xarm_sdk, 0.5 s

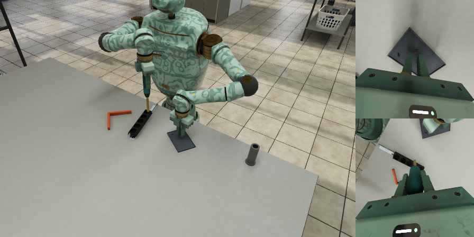R 443 96 280, 0 0 -100, 57 82 0, 32. L 402 265 30, 1 0 -100, 6 100 0, 13. Base. Camera 1184 724 866, -66 -41 -63, -54 84 3
right.set_servo_cartesian([443.3, 96.4, 279.8, 179.9, -0.2, 145.4])
right.set_gripper_position(247)
left.set_servo_cartesian([401.6, 264.9, 29.7, 179.9, 0.4, 176.3])
left.set_gripper_position(100)
base.move(0.0, 0.0, 0.0)

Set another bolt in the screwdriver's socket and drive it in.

right.set_servo_cartesian([443.3, 96.2, 280.5, 179.9, -0.2, 145.3])
right.set_gripper_position(170)
left.set_servo_cartesian([401.3, 265.3, 15.3, 179.9, 0.4, 176.3])
